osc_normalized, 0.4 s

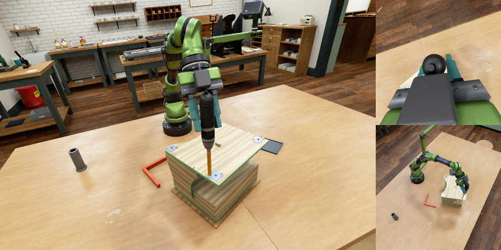R 601 -79 1121, 52 -6 -85, -13 -99 -1, 36. Camera 957 -238 1350, -83 26 -50, 35 93 -9

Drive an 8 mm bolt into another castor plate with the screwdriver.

[0.016, -0.011, -0.002, 0.000, 0.000, 0.000, 0.44]
